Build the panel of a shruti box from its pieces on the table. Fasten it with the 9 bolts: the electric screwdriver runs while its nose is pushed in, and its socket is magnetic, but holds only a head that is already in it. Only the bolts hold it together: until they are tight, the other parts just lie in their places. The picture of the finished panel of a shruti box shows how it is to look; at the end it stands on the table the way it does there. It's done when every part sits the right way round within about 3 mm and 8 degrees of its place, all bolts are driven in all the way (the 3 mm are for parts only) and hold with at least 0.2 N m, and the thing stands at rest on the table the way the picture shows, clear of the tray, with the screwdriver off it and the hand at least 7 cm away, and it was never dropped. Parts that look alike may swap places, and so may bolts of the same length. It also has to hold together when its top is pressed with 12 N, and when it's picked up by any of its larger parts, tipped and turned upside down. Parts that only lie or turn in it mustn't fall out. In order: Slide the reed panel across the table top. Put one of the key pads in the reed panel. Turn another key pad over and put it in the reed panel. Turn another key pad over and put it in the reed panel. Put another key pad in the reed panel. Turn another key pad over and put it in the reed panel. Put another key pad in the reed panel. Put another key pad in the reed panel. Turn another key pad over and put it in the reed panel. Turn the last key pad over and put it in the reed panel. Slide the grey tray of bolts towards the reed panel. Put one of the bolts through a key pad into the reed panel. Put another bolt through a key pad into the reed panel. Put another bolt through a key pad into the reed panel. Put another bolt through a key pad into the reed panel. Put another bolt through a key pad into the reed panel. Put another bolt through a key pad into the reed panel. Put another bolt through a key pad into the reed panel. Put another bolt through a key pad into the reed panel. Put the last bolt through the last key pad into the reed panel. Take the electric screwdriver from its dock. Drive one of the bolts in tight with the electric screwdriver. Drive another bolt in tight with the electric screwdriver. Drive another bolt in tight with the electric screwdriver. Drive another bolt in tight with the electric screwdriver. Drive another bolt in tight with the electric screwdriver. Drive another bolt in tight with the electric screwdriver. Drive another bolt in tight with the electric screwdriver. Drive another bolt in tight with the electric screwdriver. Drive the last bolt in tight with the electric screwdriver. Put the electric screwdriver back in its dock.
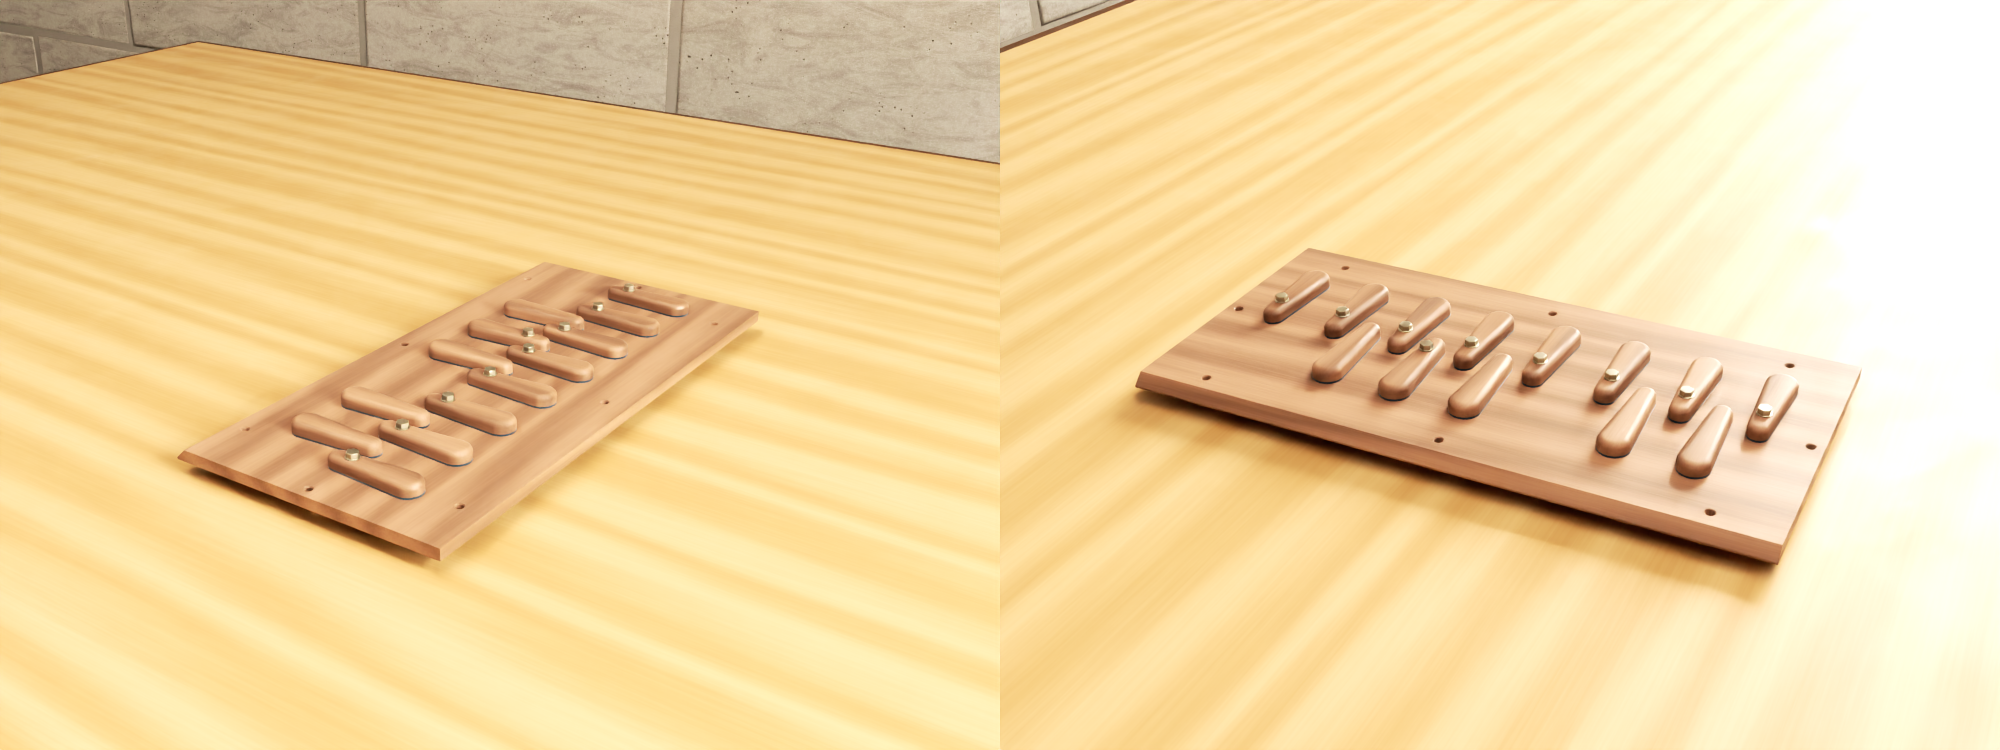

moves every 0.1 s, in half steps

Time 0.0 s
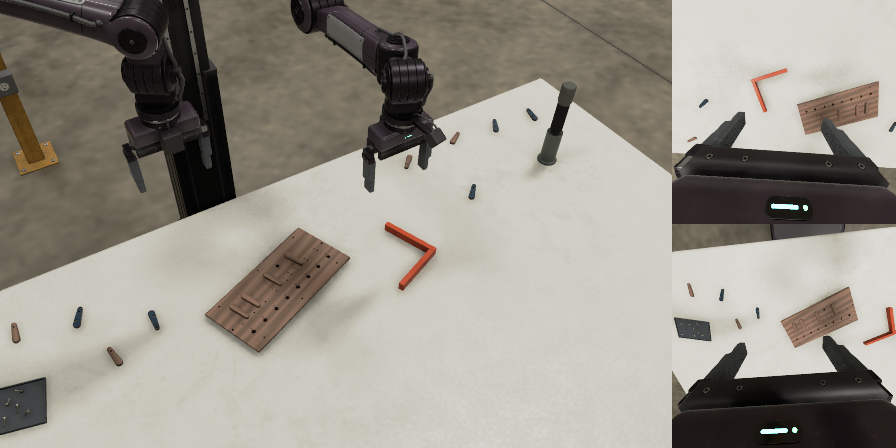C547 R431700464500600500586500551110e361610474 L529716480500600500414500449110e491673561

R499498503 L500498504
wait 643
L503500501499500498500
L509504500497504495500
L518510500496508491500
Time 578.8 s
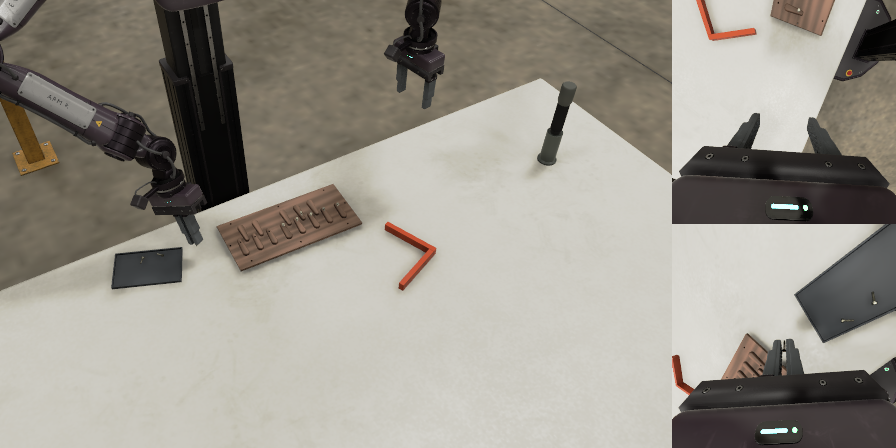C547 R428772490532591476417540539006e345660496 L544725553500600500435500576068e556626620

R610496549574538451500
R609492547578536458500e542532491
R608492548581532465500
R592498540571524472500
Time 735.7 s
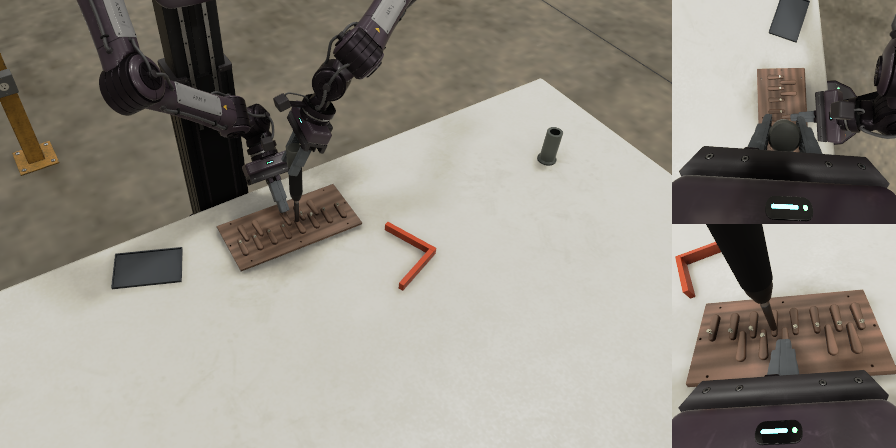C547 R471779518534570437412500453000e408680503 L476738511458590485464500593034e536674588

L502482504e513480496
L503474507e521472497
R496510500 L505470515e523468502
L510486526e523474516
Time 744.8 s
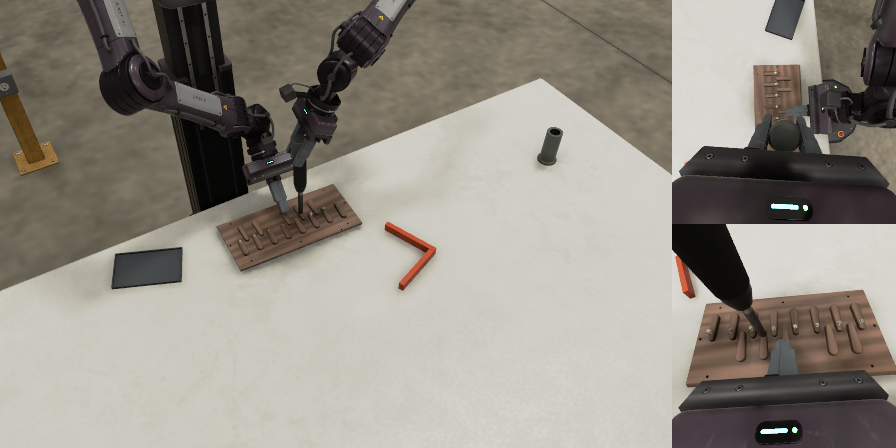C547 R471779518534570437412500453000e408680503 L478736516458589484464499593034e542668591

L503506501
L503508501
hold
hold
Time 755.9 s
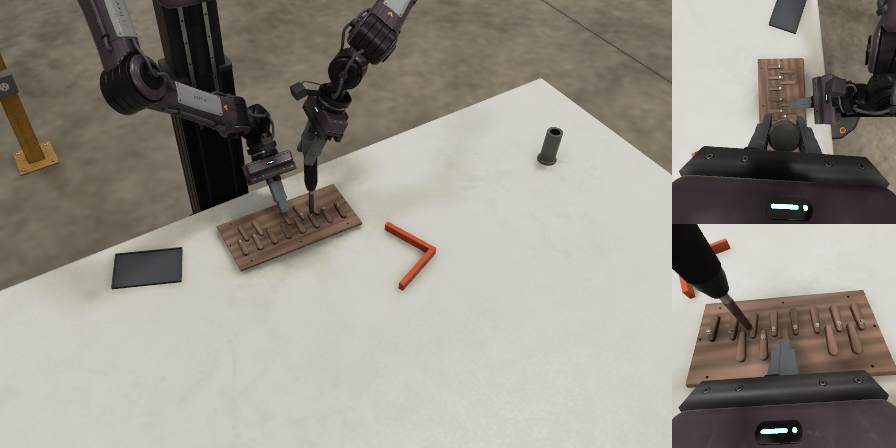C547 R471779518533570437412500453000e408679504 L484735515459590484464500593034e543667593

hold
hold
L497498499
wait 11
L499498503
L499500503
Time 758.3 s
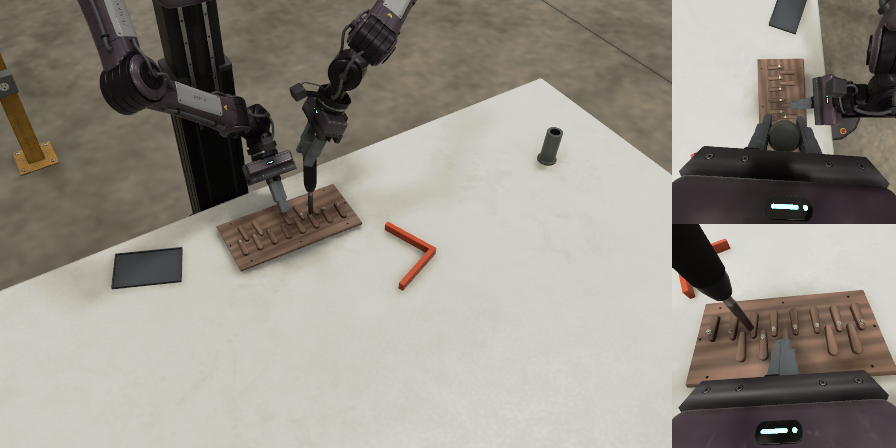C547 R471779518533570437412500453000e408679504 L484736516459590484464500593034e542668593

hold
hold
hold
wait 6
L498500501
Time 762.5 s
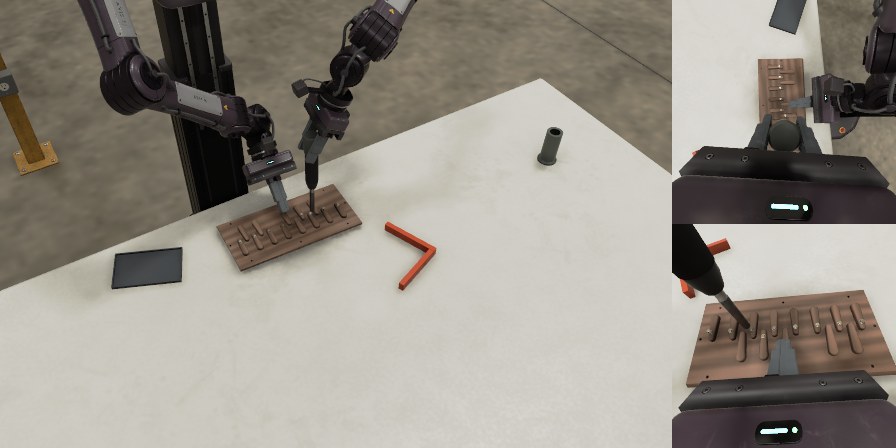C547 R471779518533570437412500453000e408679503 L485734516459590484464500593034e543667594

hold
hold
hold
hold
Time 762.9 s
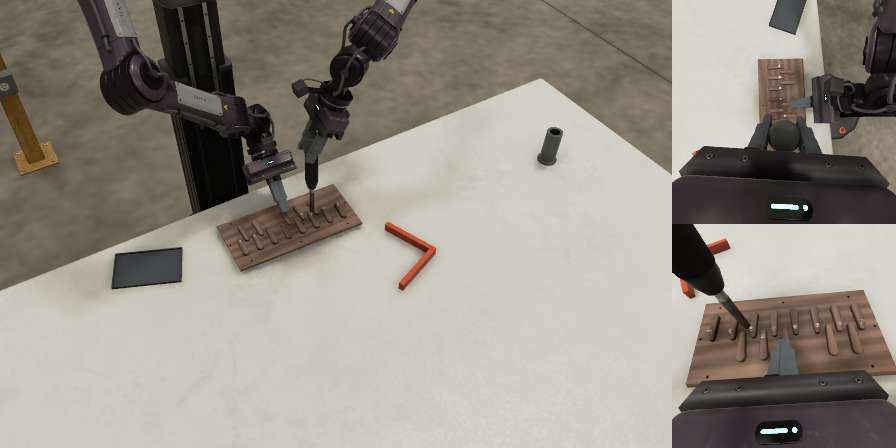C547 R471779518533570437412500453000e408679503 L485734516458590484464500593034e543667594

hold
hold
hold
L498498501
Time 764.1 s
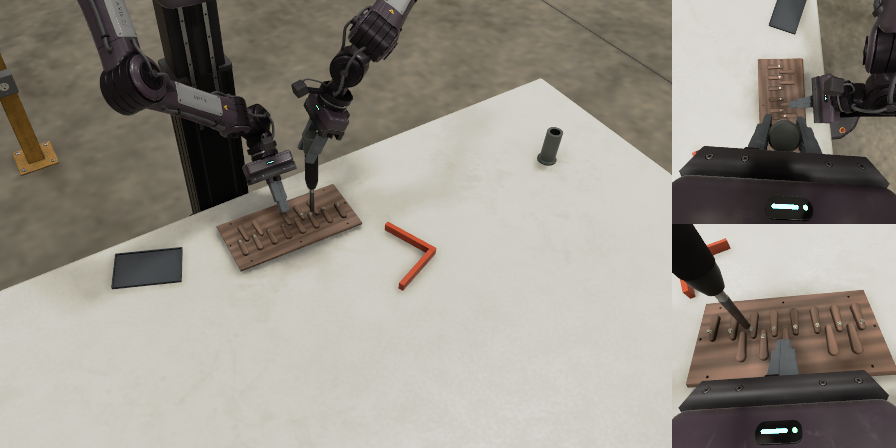C547 R471779518533570437412500453000e408679503 L485734516458590484464500593034e543667594

hold
hold
hold
hold
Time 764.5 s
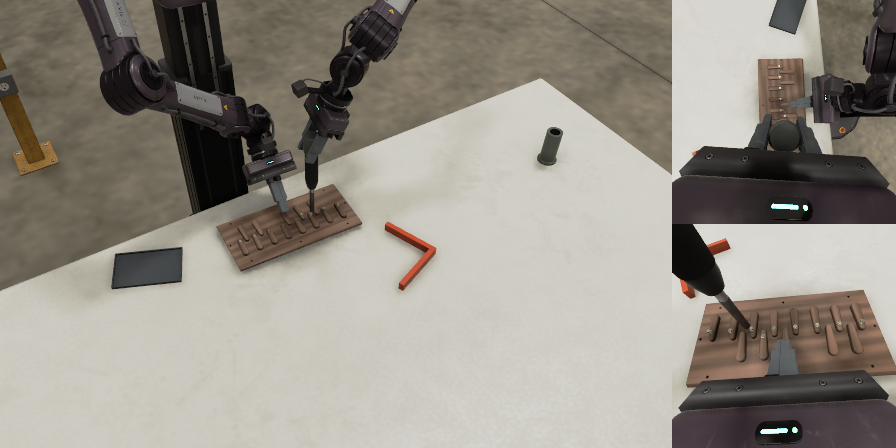C547 R471779518533570437412500453000e408679503 L485734516459590484464500593034e543667594

hold
hold
hold
hold
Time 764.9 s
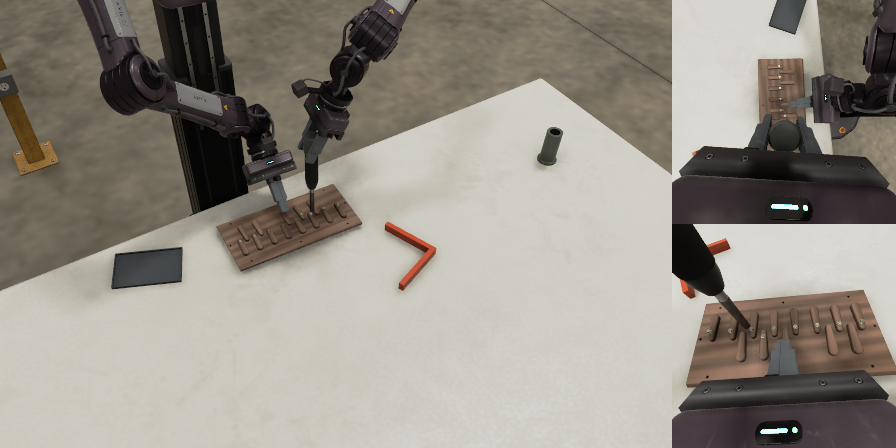C547 R471779518533570437412500453000e408679503 L485734516459590484464500593034e543667594

hold
hold
hold
hold
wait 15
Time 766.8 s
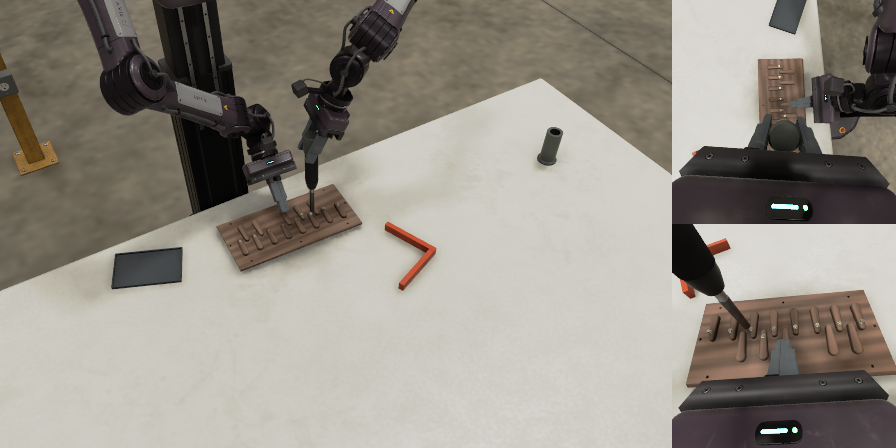C547 R471779518533570437412500453000e408679503 L485734516459590484464500593034e543667594

hold
hold
hold
hold
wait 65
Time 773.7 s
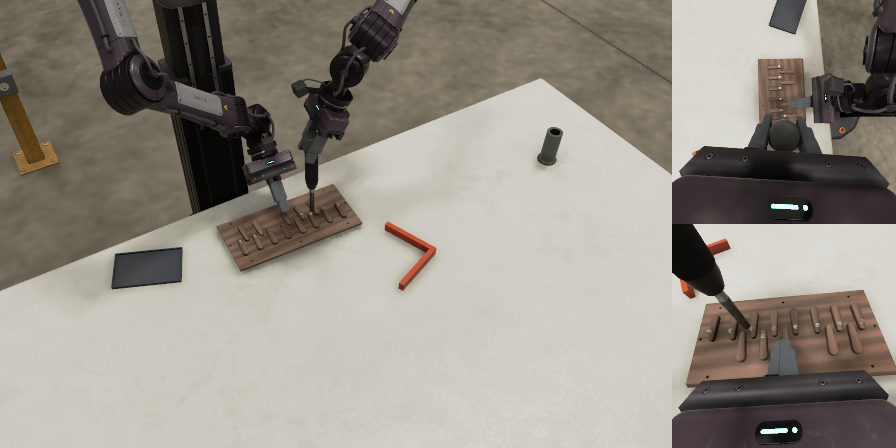C547 R471779518533570437412500453000e408679503 L485734516459590484464500593034e543667594

hold
hold
hold
hold
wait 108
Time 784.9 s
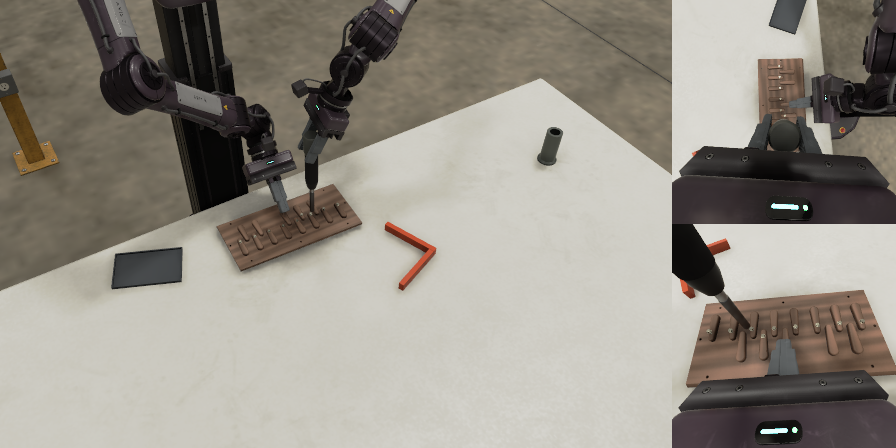C547 R471779518533570437412500453000e408679503 L485734516459590484464500593034e543667594

hold
hold
hold
hold
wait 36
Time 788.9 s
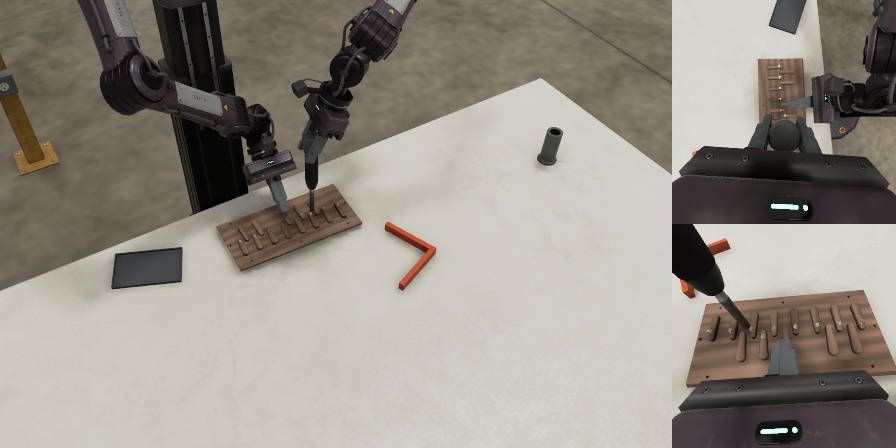C547 R471779518533570437412500453000e408679503 L485734516459590484464500593034e543667594

hold
hold
hold
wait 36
L496500500
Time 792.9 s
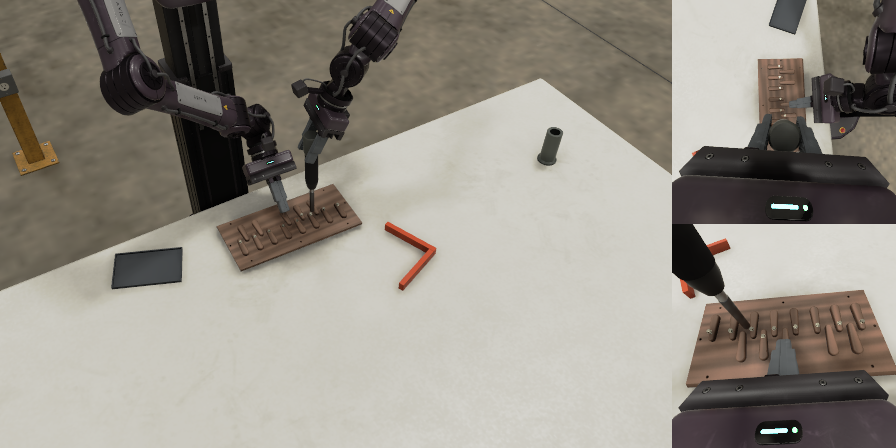C547 R471779518533570437412500453000e408679503 L485734516459590484464500593034e543667594

L493504499
L493504499
L496502500
hold
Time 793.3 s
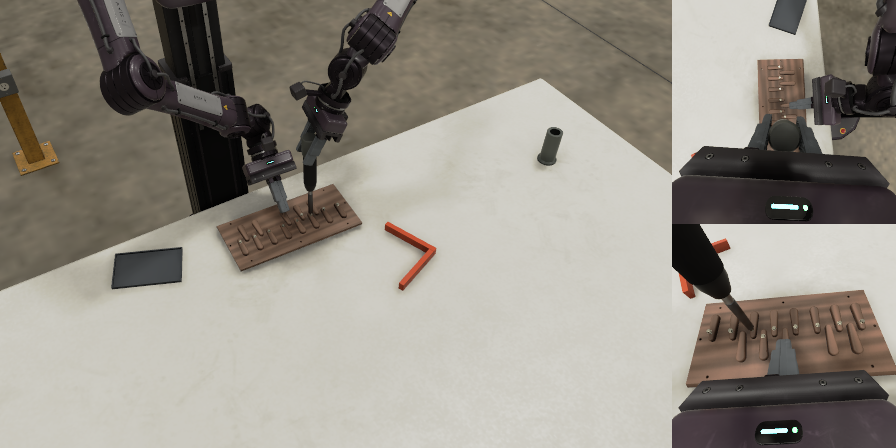C547 R471779518533570437412500453000e408679503 L484735516459590484464500593034e543667593

hold
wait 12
L498498501
L498500501
hold
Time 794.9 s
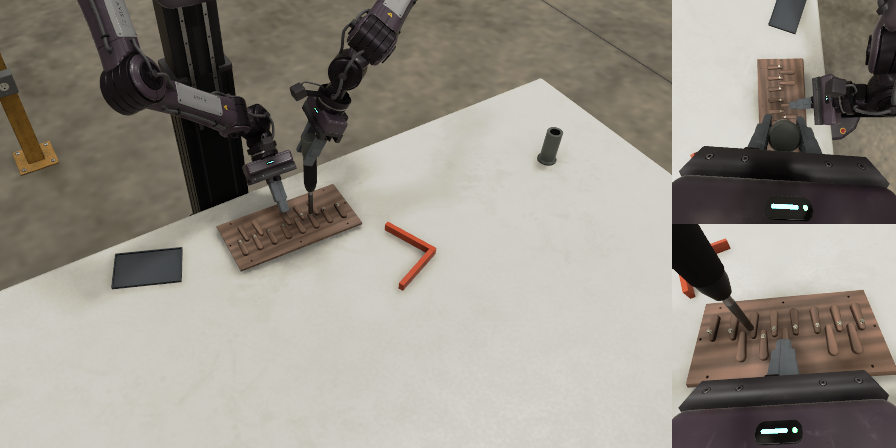C547 R471779518533570437412500453000e408679503 L484736516459590484464500593034e543667593

L498500501
hold
hold
L497498499
hold
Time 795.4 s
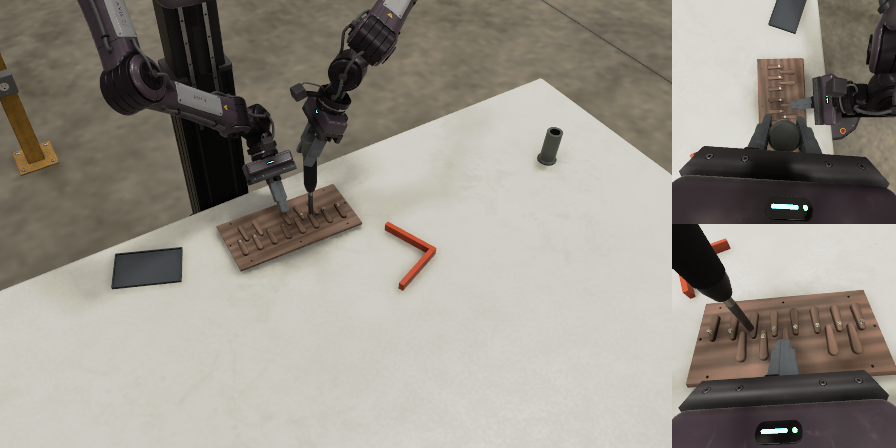C547 R471779518533570437412500453000e408679503 L484736516459590484464500593034e543668593

hold
hold
hold
hold
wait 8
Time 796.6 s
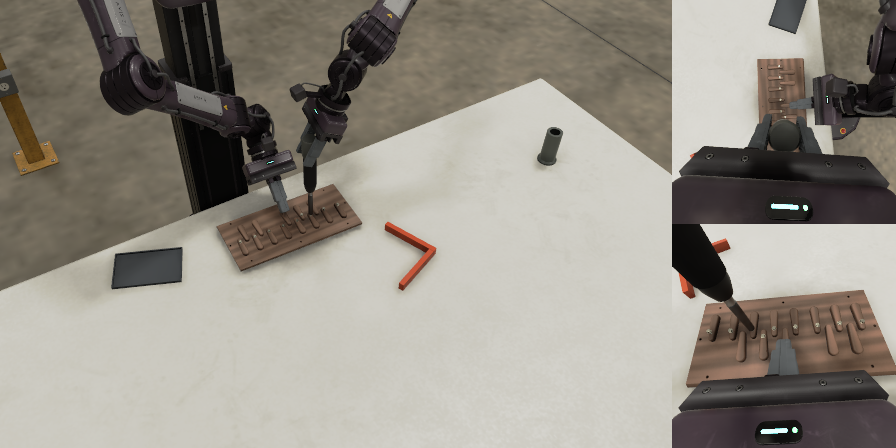C547 R471779518533570437412500453000e408679503 L484736515459590484464500593034e543668593

L498500501
L498504501
L498510501
L498508501
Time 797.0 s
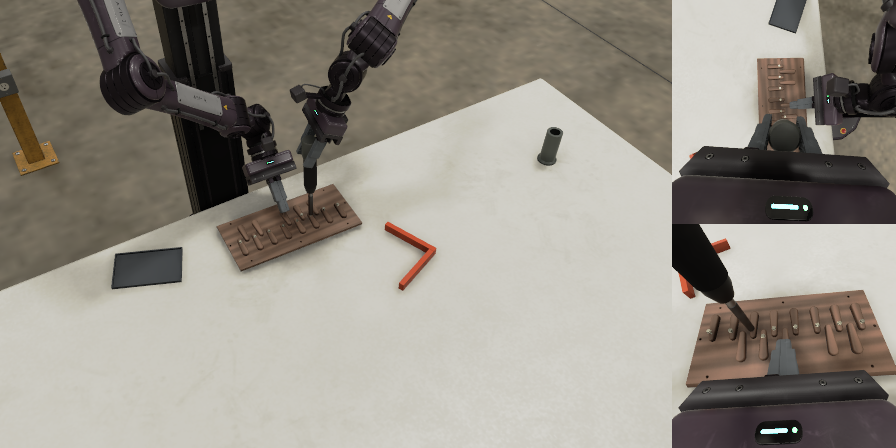C547 R471779518533570437412500453000e408679503 L484737515459590484464500593034e542668593

L498508501
hold
hold
L498506501
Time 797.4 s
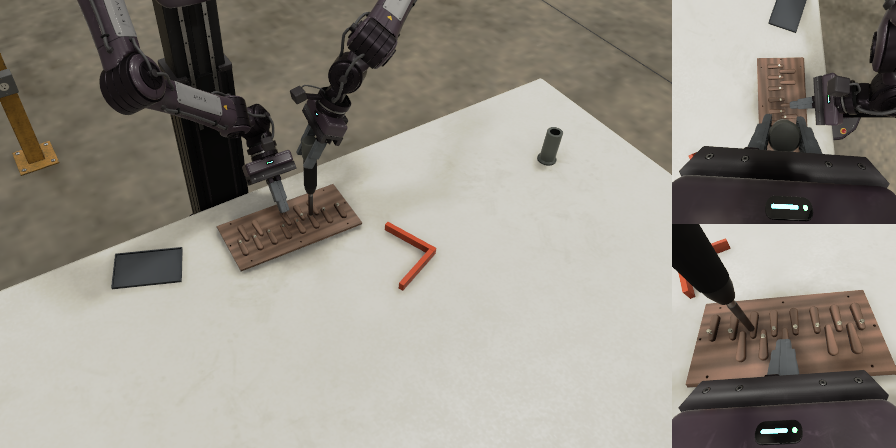C547 R471779518533570437412500453000e408679503 L484737515459590484464500593034e542668593

hold
L498508501
hold
hold
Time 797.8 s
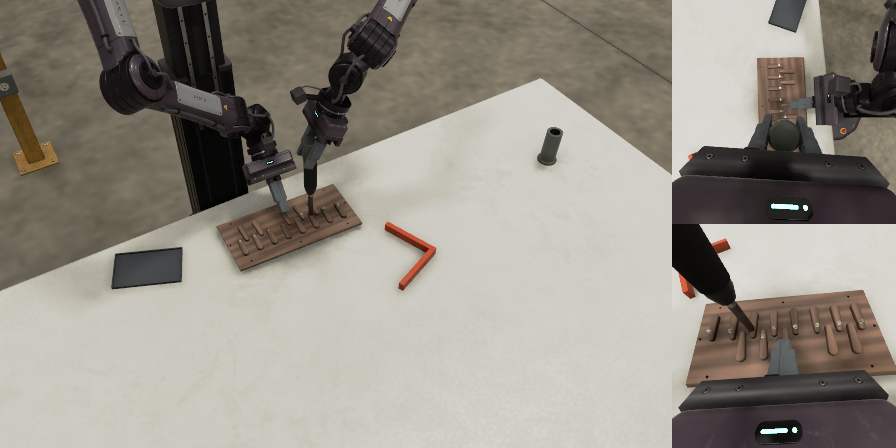C547 R471779518533570437412500453000e408679503 L484738515458590484464500593034e542668593

hold
hold
L498508501
hold
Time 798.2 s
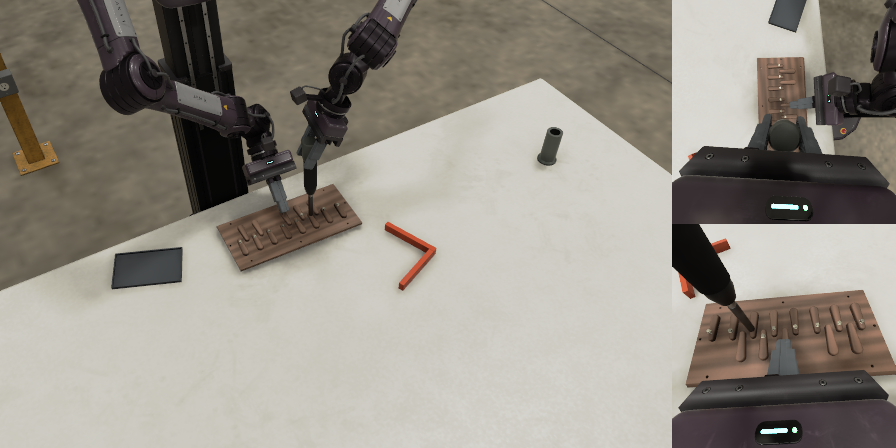C547 R471779518533570437412500453000e408679503 L484738515458590484464500593034e542668593

hold
hold
hold
Le490518507
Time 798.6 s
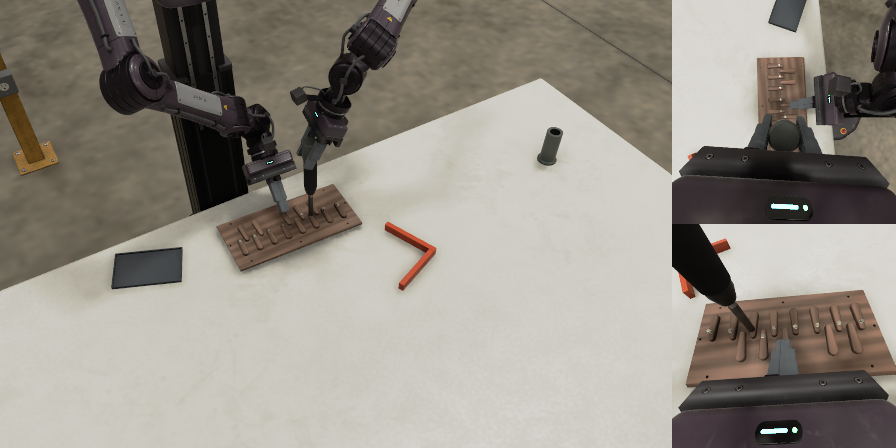C547 R471779518533570437412500453000e408679503 L484738515458590484464500593034e542668593

hold
L498502501
L498494501
L498486501
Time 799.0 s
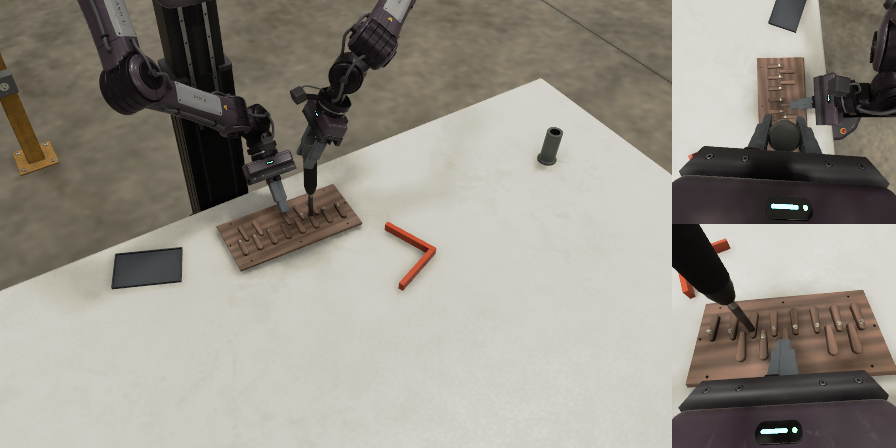C547 R471779518533570437412500453000e408679503 L484737515459590484464500593034e541670594

L498478501
L498474501
L496486502e506488495
hold
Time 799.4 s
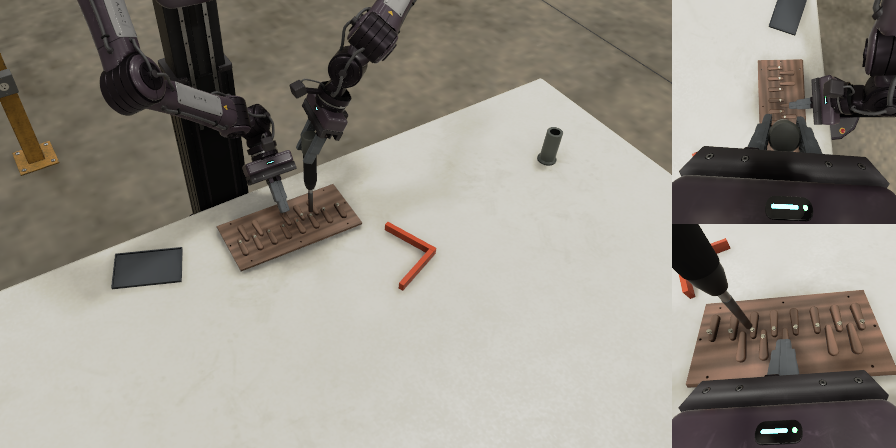C547 R471779518533570437412500453000e408679503 L484734516459590484464500593034e542668593

hold
hold
hold
hold
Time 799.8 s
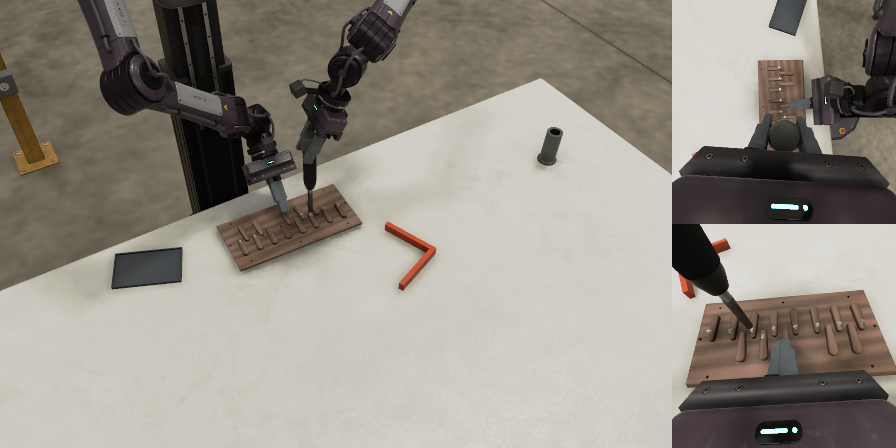C547 R471779518533570437412500453000e408679503 L484734516458590484464500593034e542668593

hold
hold
hold
hold
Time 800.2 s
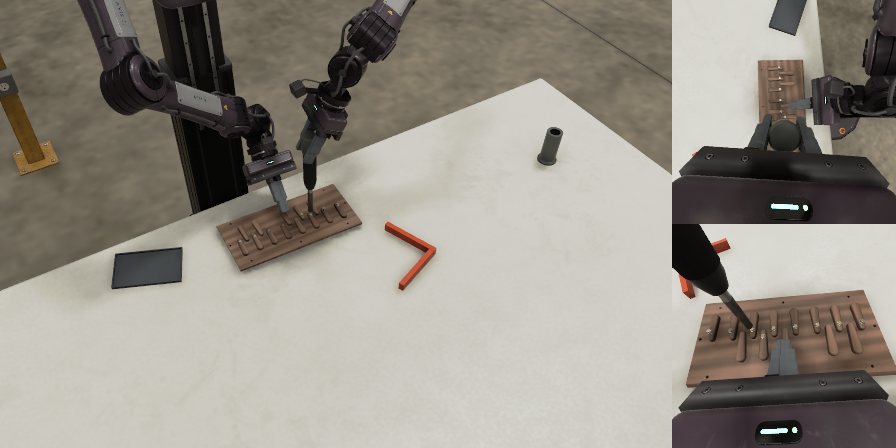C547 R471779518533570437412500453000e408679503 L484734516458590484464500593034e542668593

hold
hold
hold
hold
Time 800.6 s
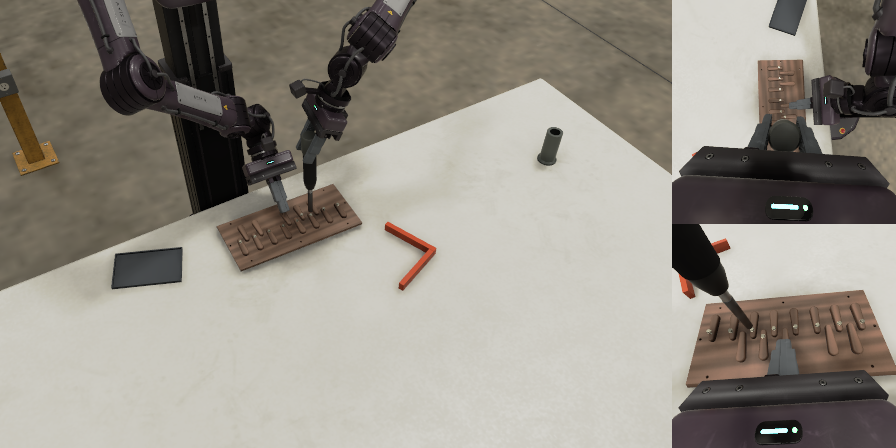C547 R471779518533570437412500453000e408679503 L484734516458590484464500593034e542668593

hold
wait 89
L498500501
L498504501
L498506501
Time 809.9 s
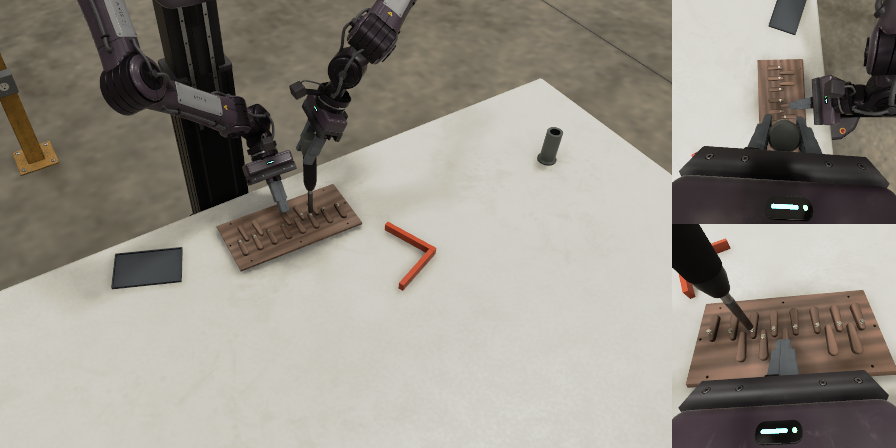C547 R471779518533570437412500453000e408679503 L484735516458590484464500593034e542668593

L497504499
hold
L498498501
hold
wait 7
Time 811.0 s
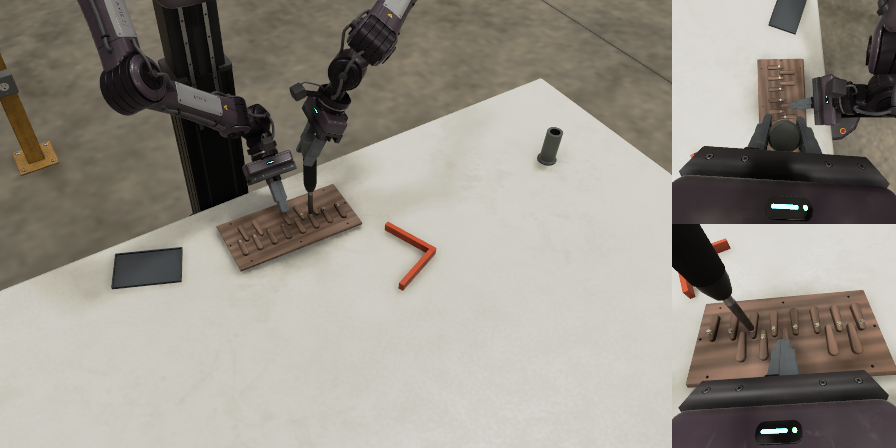C547 R471779518533570437412500453000e408679503 L484735515459590484464500593034e542669593

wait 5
L498500501
hold
L498500501
hold
hold
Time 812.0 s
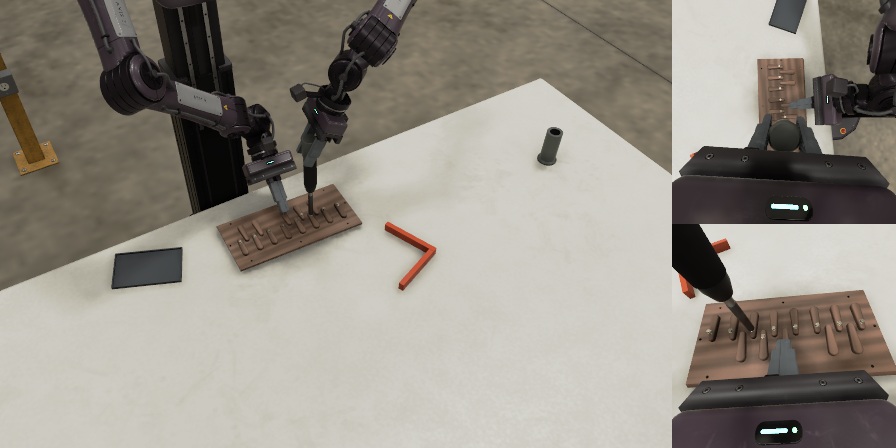C547 R471779518533570437412500453000e408679503 L484736515458590484464500593034e542669593

L497498499
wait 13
L498498501
L496504502
L496508502
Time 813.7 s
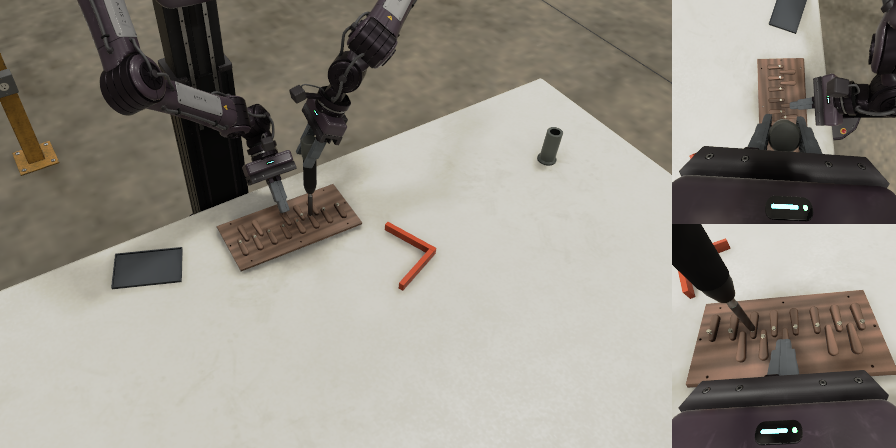C547 R471779518533570437412500453000e408679503 L483737515459590484464500593034e542669593

L499508503
L499510503
hold
hold
